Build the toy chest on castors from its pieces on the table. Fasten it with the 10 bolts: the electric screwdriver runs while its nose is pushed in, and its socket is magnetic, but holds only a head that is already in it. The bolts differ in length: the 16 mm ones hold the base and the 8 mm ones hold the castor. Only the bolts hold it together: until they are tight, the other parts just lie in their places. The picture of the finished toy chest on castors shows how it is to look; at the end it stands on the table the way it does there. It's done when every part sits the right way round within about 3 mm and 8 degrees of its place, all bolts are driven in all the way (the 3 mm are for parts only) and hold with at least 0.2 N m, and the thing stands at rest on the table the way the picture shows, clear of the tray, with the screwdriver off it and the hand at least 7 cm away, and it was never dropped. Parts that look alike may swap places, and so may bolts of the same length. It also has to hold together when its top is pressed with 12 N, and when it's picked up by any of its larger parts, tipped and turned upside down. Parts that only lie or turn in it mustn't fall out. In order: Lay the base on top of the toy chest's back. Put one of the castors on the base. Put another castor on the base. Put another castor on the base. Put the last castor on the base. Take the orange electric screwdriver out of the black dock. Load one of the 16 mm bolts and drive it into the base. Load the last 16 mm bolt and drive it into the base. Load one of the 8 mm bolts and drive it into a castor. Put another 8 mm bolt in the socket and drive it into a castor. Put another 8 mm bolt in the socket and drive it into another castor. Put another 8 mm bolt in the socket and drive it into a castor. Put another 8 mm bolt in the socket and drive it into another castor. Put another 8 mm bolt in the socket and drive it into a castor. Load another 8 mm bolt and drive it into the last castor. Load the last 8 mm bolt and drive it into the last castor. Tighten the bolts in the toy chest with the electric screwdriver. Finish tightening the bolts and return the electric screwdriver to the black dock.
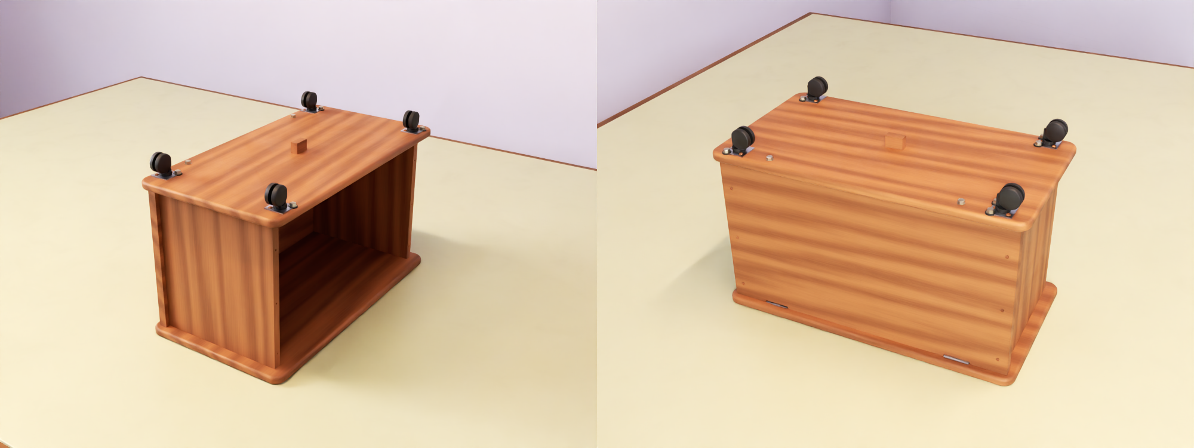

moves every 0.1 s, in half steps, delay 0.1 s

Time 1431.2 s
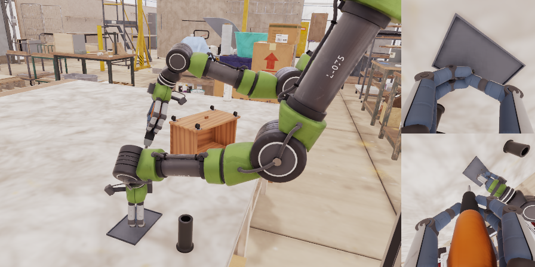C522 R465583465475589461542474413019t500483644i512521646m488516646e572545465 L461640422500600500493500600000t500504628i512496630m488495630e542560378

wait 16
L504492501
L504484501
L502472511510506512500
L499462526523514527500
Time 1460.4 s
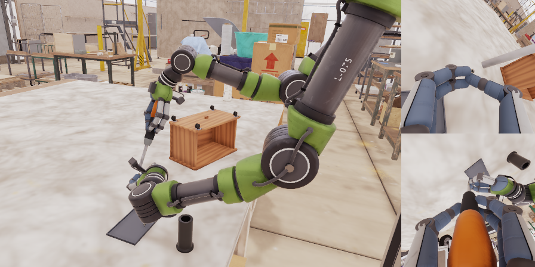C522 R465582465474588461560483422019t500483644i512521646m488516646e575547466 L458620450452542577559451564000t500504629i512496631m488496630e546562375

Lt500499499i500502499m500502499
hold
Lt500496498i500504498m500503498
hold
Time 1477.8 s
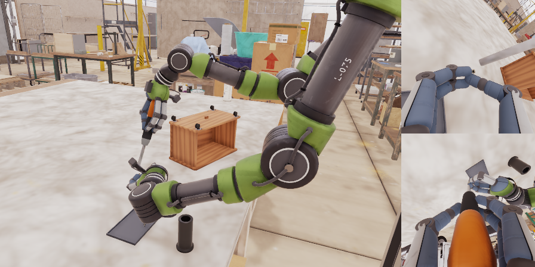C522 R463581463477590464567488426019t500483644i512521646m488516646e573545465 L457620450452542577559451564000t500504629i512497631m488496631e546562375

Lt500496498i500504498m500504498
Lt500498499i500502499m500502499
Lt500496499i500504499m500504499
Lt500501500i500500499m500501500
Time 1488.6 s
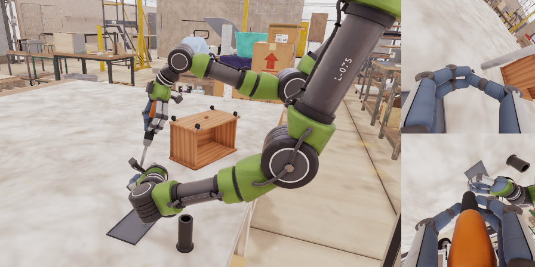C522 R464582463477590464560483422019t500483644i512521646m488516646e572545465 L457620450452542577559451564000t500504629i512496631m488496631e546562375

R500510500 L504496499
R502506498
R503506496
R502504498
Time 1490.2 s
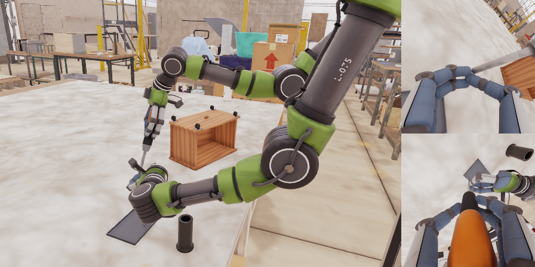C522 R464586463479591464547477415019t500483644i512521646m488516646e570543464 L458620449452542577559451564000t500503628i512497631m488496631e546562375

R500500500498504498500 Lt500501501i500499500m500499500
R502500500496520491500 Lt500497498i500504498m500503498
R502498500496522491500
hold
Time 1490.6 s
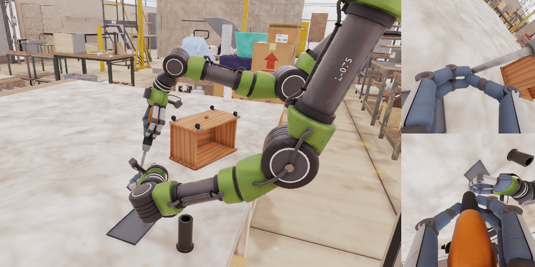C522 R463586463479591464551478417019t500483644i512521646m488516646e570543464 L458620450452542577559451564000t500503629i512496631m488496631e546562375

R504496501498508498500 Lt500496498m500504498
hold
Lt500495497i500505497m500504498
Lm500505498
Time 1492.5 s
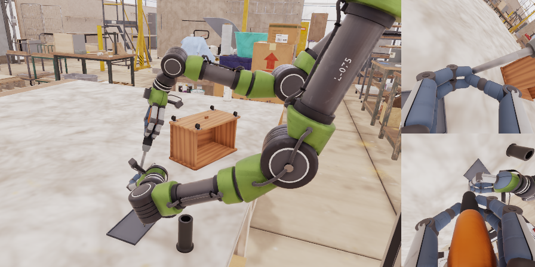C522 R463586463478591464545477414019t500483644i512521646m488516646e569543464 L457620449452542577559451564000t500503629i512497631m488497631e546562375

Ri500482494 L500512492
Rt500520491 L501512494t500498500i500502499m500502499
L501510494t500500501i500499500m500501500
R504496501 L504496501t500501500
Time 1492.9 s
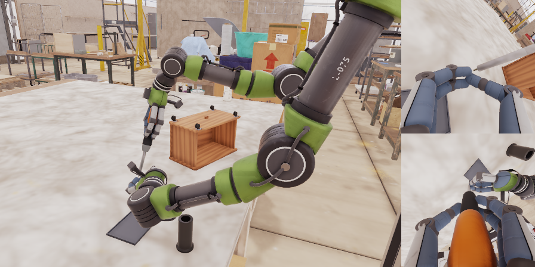C522 R463586463478591464544477414019t500483644i512521646m488516646e569543464 L457622448452542577559451564000t500504629i512497630m488496631e544561375

Lt500501500m500500499
hold
hold
Lm500501500
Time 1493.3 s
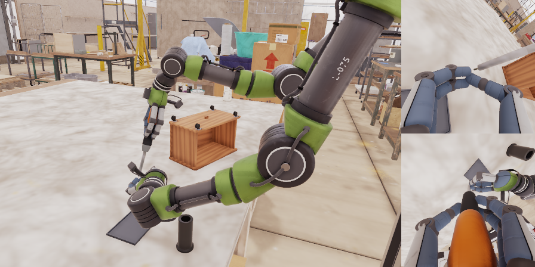C522 R463586463478591465544477414019t500483644i512521646m488516646e569543464 L457622448452542577559451564000t500505629i512496630m488496631e544561375

L502498500
hold
hold
hold
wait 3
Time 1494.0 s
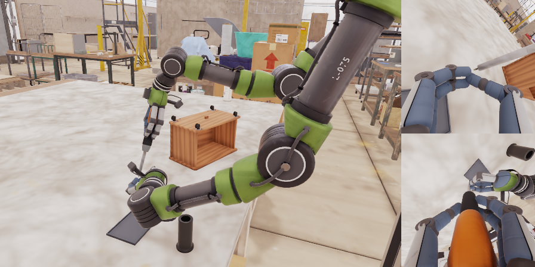C522 R463586463478591465544477414019t500483644i512521646m488516646e569543464 L457622448452542577559451564000t500505629i512496630m488496631e544561375

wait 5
R504494501
R506488503
R507478507
R510462522500502500500
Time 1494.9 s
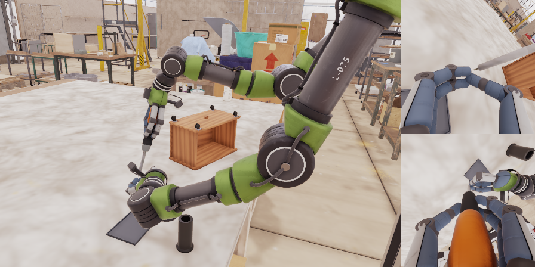C522 R463586463478591465545477414019t500483644i512521646m488516646e569543464 L457622448452542577559451564000t500505629i512496630m488496631e544561375

R514450545503504496500
R515444582507506493500
R515446611510508490500
R516450625512510488500
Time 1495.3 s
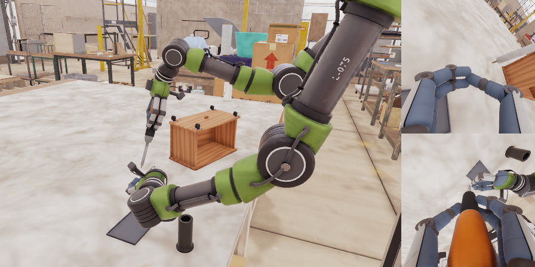C522 R465579469479592466543478412019t500483644i512521646m488516646e569542466 L457622448452542577559451564000t500505629i512496630m488496631e544561375

R518452626514510489500
R518452626516512489500
R516452625516512489500i500482493
R518452630517512487500
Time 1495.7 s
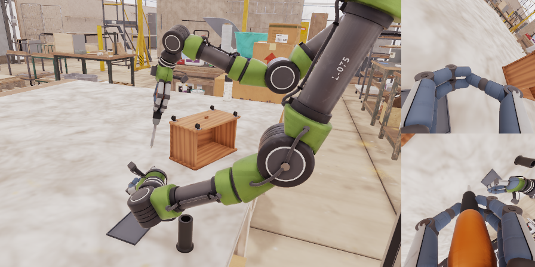C522 R467572491484595475536482408019t500483644i512521646m488516646e565538474 L457622448452542577559451564000t500505629i512496630m488496631e544561375

R520452630517510487500
R520454628517510487500
R518452626516510489500
R519454624516512489500
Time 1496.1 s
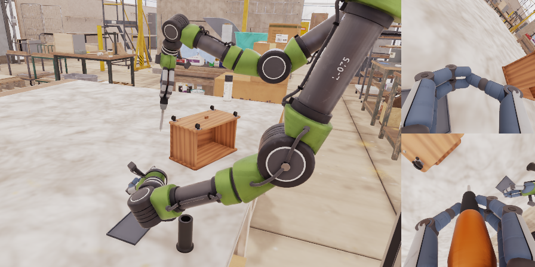C522 R471564513490598485529488405019t500483644i512521646m488516646e561532482 L457622448452542577559451564000t500505629i512496630m488496631e544561375

R521456624516512489500
R523458623516512489500
R523468614516510489500
R518492585
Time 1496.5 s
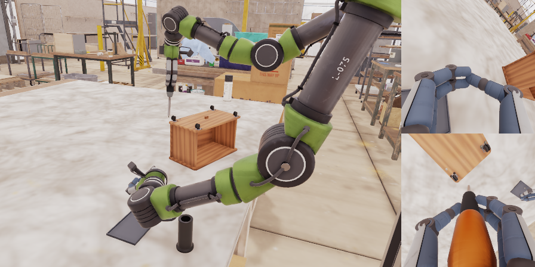C522 R474557535496600494521495402019t500483644i512521646m488516646e558524490 L457622448452542577559451564000t500505629i512496630m488496631e544561375

R512514551507504495500
R508522522504502499500
R505516507
R504508499
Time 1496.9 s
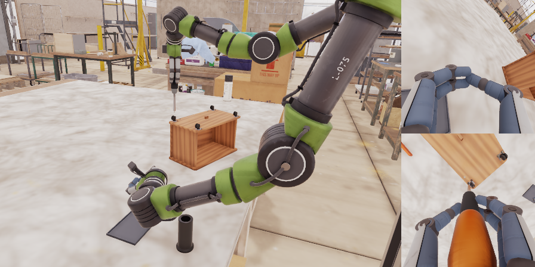C522 R476558547500600499518499402019t500483644i512521646m488516646e557520495 L457622449452542577559451564000t500505629i512496630m488496631e545561375

hold
hold
hold
hold
hold
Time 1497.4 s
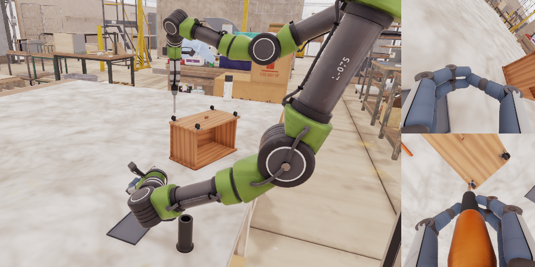C522 R476560547500600500518500402019t500483644i512521646m488516646e557520494 L457622448452542577559451564000t500505629i512496630m488496631e545561375

hold
hold
hold
hold
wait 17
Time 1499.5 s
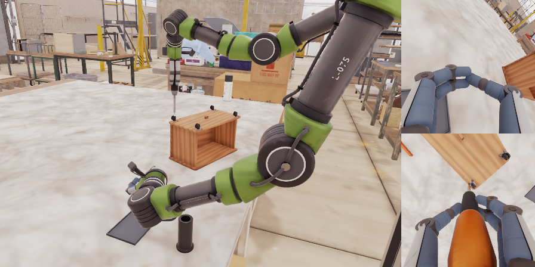C522 R476560547500600500518500402019t500483644i512521646m488516646e557520494 L457622448452542577559451564000t500505629i512496630m488496631e545561375

hold
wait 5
R504498501
R504502501
R504506499
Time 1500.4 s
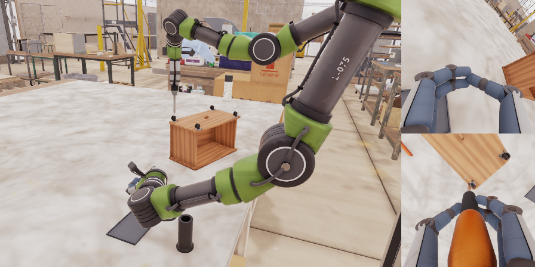C522 R476560547500600500518500402019t500483644i512521646m488516646e557520494 L457622448452542577559451564000t500505629i512496630m488496631e545561375

R503514496
R503518494
R503518494
R505512495
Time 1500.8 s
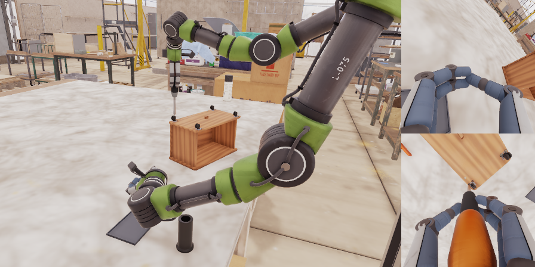C522 R476562546500600500518500402019t500483644i512521646m488516646e558521494 L457622448452542577559451564000t500505629i512496630m488496631e545561375

hold
hold
hold
hold
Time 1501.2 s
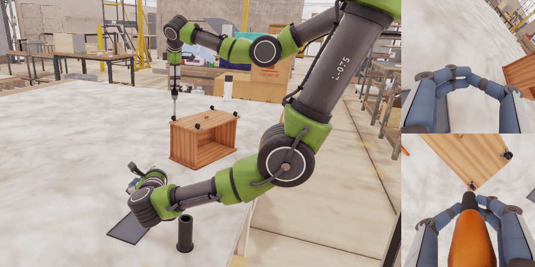C522 R476564546500600500518500402019t500483644i512521646m488516646e558522494 L457622448452542577559451564000t500505629i512496630m488496631e545561375

hold
hold
hold
hold
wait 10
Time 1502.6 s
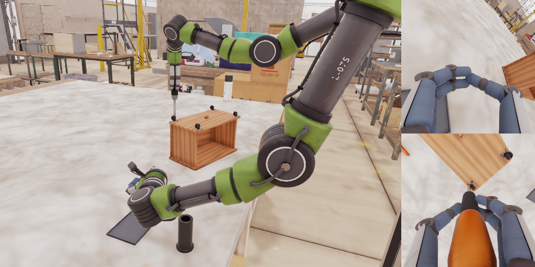C522 R476564546500600500518500402019t500483644i512521646m488516646e558522494 L457622448452542577559451564000t500505629i512496630m488496631e545561375

hold
hold
hold
hold
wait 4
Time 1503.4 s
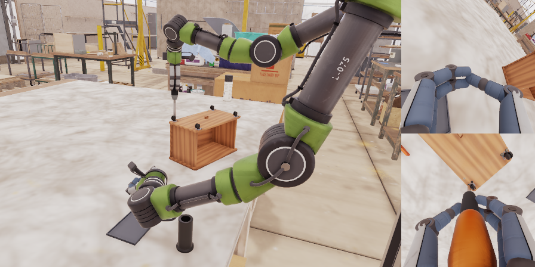C522 R476564546500600500518500402019t500483644i512521646m488516646e558522494 L457622448452542577559451564000t500505629i512496630m488496631e545561375

hold
R502498500
R504500501
R504502501
hold
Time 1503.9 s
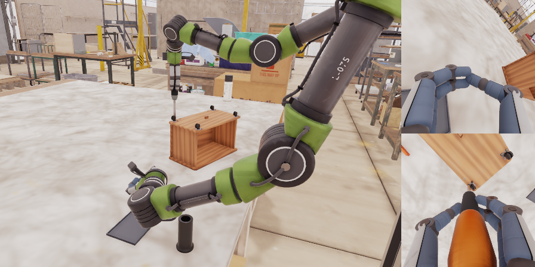C522 R476565546500600500518500402019t500483644i512521646m488516646e558522494 L457622448452542577559451564000t500505629i512496630m488496631e545561375

R504500499
R504500499
R504502499
R502504498
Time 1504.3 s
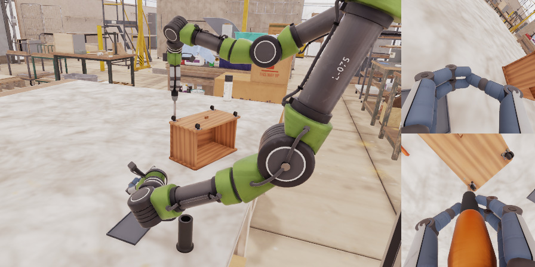C522 R476566546500600500518500402019t500483644i512521646m488516646e558522494 L457622448452542577559451564000t500505629i512496630m488496631e545561375

R502506498
hold
hold
hold
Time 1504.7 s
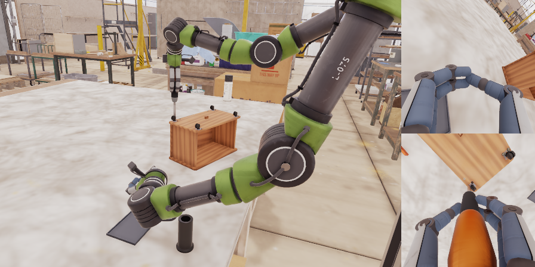C522 R476567546500600500518500402019t500483644i512521646m488516646e558523494 L457622448452542577559451564000t500505629i512496630m488496631e545561375

Ri500481493
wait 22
R504498501
R504504501
R504512499
R504520499
R504524499
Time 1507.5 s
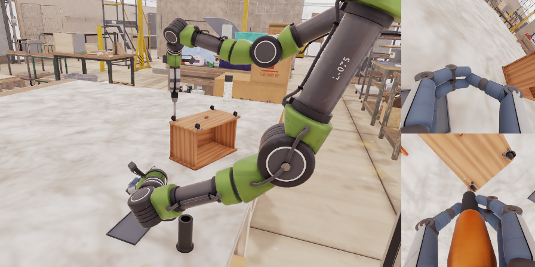C522 R476567546500600500518500402018t500483644i512521646m488516646e558522494 L457622448452542577559451564000t500505629i512496630m488496631e545561375

R502526498m500486495
R504526499
R504530499
Ri500483494m500484494
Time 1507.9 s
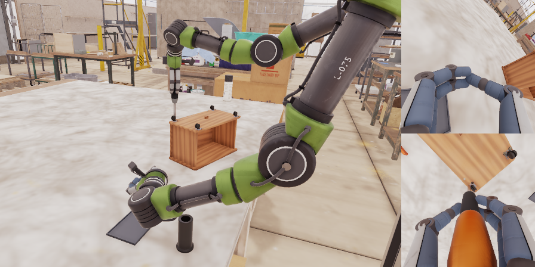C522 R476568546500600500518501402018t500483644i512521646m488516646e558522494 L457622448452542577559451564000t500505629i512496630m488496631e544561376

R504530501
hold
hold
R506530499i500482494
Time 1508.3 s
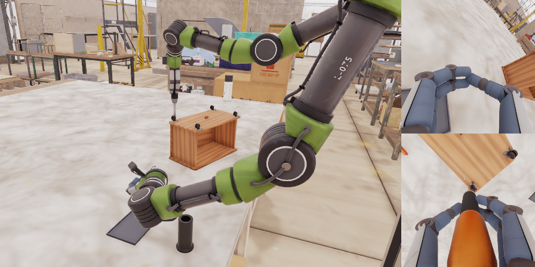C522 R476569546500600501518501402018t500483644i512521646m488516646e558521494 L457622448452542577559451564000t500505629i512496630m488496631e544561376

hold
hold
hold
R506530499
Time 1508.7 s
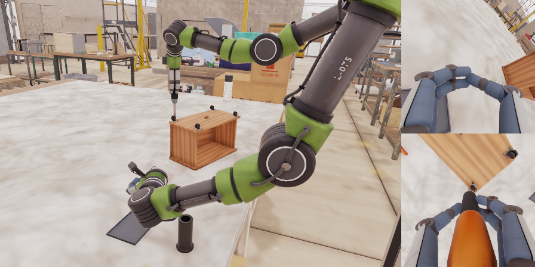C522 R476569546500600500518500402018t500483644i512521646m488516646e558521494 L457622448452542577559451564000t500505629i512496630m488496631e544561376

hold
hold
hold
hold
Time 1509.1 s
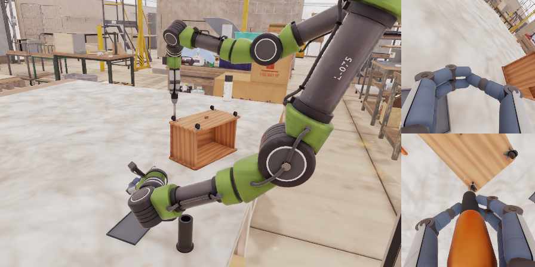C522 R476569546500600500518500402018t500483644i512521646m488516646e558521494 L457622448452542577559451564000t500505629i512496630m488496631e544561376

R507530497
hold
hold
R506530499
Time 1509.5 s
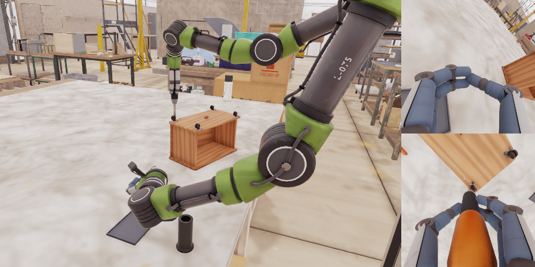C522 R476569546500600500518500402018t500483644i512521646m488516646e558521494 L457622448452542577559451564000t500505629i512496630m488496631e544561376

hold
R506530499
hold
R506532499
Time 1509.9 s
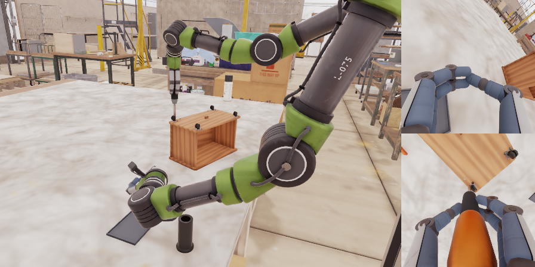C522 R476569546500600500518500402018t500483644i512521646m488516646e558521494 L457622448452542577559451564000t500505629i512496630m488496631e544561376

hold
R506530499
hold
hold
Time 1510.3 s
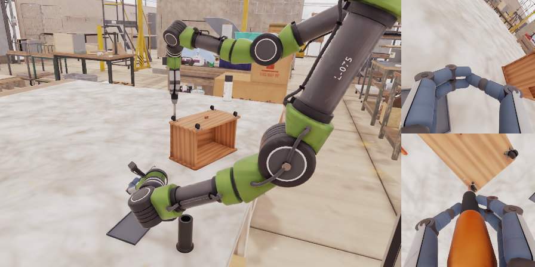C522 R476569546500600500518500402018t500483644i512521646m488516646e558521494 L457622448452542577559451564000t500505629i512496630m488496631e544561376

R506530499
hold
R507530497
hold
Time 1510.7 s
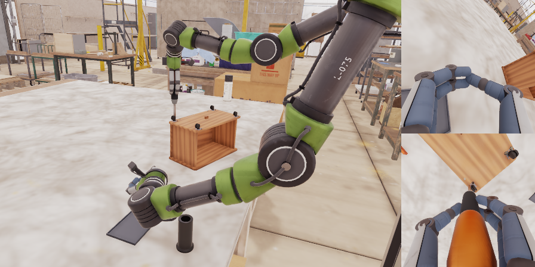C522 R476569546500600500519500402018t500483644i512521646m488516646e558521494 L457622448452542577559451564000t500505629i512496630m488496631e544561376

hold
hold
hold
hold
